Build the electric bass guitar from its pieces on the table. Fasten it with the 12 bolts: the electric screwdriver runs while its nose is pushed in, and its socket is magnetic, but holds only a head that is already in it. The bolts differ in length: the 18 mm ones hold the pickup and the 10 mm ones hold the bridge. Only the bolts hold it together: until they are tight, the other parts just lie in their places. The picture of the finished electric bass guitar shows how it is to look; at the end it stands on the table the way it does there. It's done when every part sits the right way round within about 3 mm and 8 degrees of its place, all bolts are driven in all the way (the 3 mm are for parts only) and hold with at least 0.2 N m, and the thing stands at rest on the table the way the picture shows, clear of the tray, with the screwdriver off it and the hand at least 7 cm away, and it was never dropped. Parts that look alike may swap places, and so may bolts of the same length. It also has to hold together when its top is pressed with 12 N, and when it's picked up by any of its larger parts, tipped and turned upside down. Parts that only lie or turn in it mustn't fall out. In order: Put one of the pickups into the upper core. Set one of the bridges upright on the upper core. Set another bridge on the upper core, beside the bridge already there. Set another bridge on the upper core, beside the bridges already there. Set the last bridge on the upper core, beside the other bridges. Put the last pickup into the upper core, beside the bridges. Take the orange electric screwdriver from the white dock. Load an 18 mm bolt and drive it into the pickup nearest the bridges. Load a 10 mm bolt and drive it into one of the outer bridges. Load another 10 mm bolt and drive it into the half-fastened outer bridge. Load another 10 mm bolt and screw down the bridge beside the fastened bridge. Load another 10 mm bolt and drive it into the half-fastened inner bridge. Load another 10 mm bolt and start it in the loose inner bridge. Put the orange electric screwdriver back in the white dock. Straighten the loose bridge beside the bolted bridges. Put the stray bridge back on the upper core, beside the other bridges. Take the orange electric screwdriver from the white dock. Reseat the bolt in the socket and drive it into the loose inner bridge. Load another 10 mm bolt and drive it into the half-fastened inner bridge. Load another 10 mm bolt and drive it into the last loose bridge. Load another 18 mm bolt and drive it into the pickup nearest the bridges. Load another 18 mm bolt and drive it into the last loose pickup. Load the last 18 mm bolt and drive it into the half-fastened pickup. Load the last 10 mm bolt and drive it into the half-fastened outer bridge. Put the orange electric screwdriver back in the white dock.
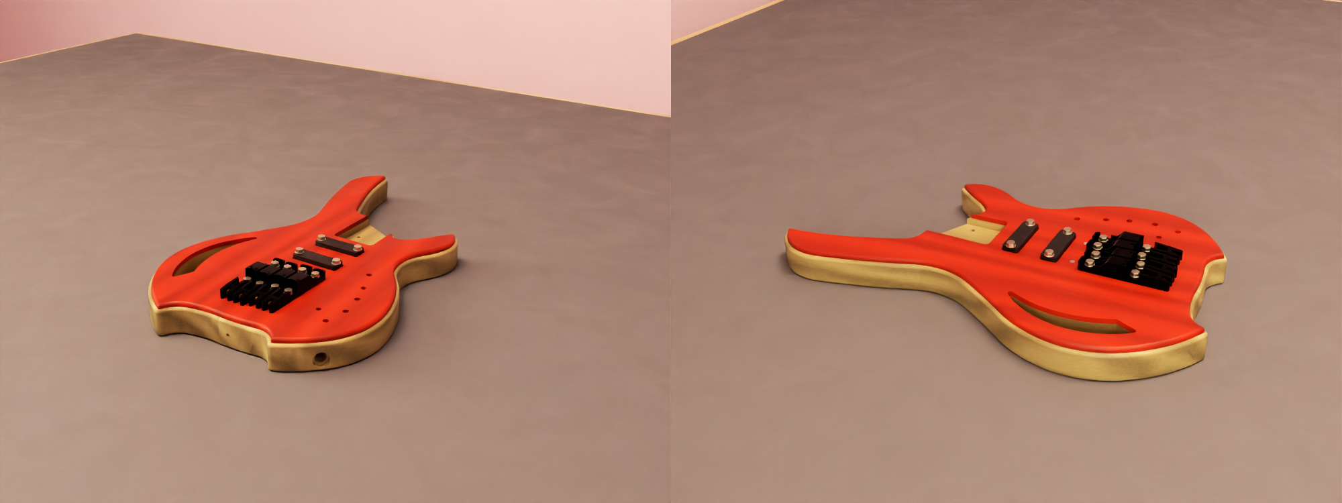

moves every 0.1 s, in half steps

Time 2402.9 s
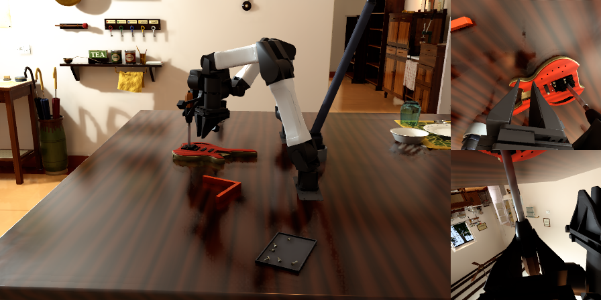C517 R466594651428514432569503428027 L484607621501600503442498581024

hold
hold
hold
hold
hold
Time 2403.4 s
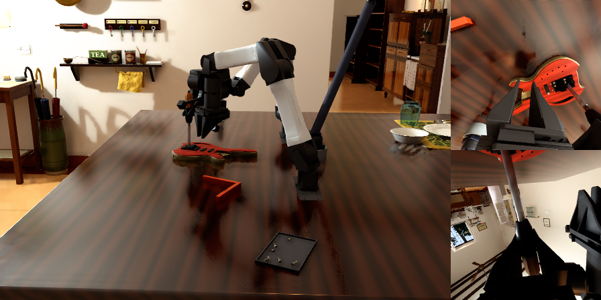C517 R466594651428514432569503428027 L484607621501600503442498581024

hold
hold
hold
hold
hold
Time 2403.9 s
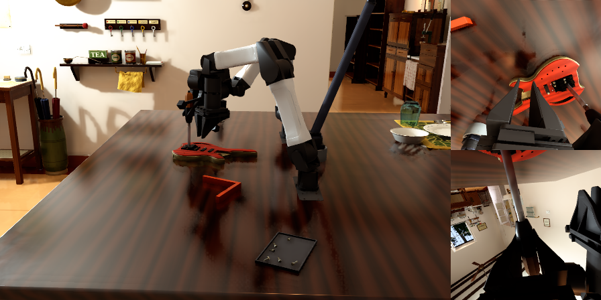C517 R466594651428514432569503428027 L484607621501600503442498581024

hold
hold
hold
hold
hold
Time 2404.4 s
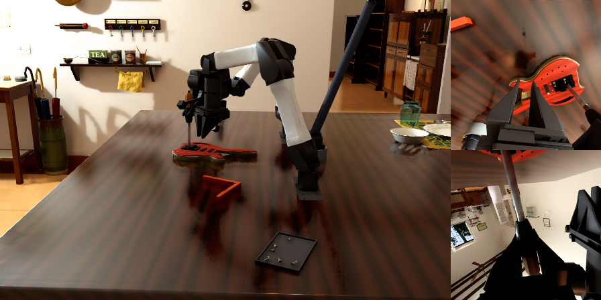C517 R466594651428514432569503428027 L484607621501600503442498581024

hold
hold
hold
hold
hold
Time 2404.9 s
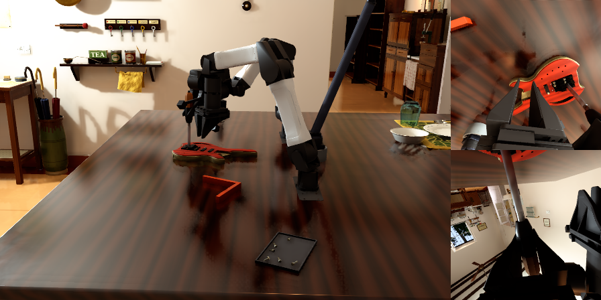C517 R466594651428514432569503428027 L484607621501600503442498581024

hold
hold
hold
hold
hold
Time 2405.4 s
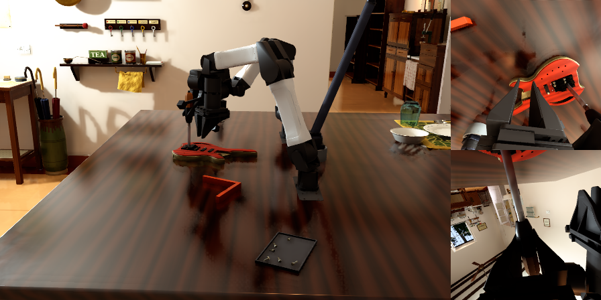C517 R466594651428514432569503428027 L484607621501600503442498581024

hold
hold
hold
hold
hold
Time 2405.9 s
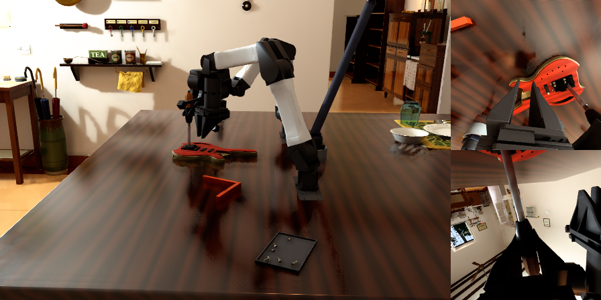C517 R466594651428514432569503428027 L484607621501600503442498581024

hold
hold
hold
hold
hold
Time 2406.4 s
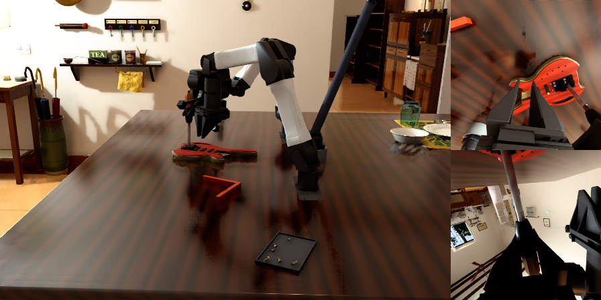C517 R466594651428514432569503428027 L484607621501600503442498581024

hold
hold
hold
hold
hold
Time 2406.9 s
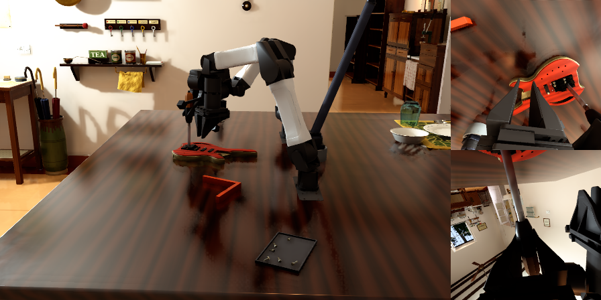C517 R466594651428514432569503428027 L484607621501600503442498581024

hold
hold
hold
hold
hold
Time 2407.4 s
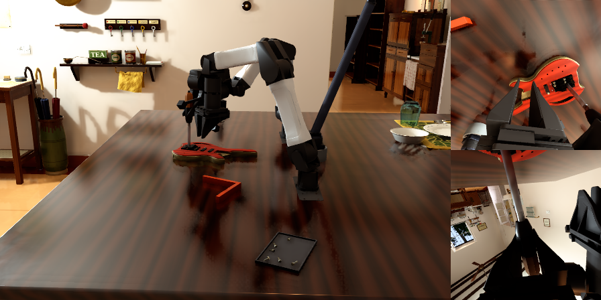C517 R466594651428514432569503428027 L484607621501600503442498581024

hold
hold
hold
hold
hold
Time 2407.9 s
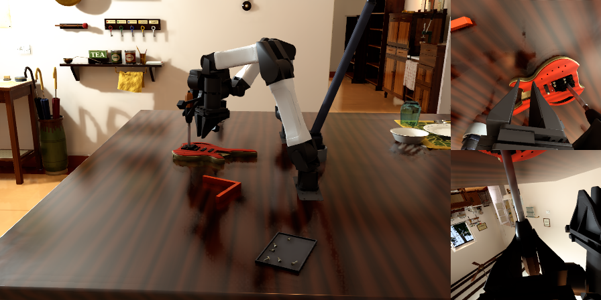C517 R466594651428514432569503428027 L484607621501600503442498581024

hold
hold
hold
hold
hold
